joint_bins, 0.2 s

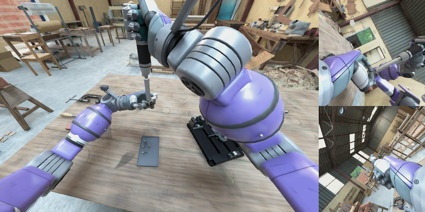R joints 90 11 -46 128 18 -55 130, 439 161 511, 0 99 14, 99 -2 13, 0, tips 54 100 78, 22 35 61, 5 32 59, -12 29 55. L joints 58 33 -22 87 144 -80 16, 437 92 281, -72 -64 27, -68 72 -9, 0, tips 18 -40 106, 19 -55 107, 7 -45 64, -10 -43 56. Torso joints 388. Base. Head 10 42. Camera 182 15 514, 73 13 -67, 18 -98 0

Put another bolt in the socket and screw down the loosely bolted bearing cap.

128 128 128 128 128 128 128 0 128 128 128 128 128 128 128 128 128 128 128 128 122 131 132 137 127 139 129 0 128 128 128 128 128 128 128 128 128 128 128 128 128 128 128 128 128 128
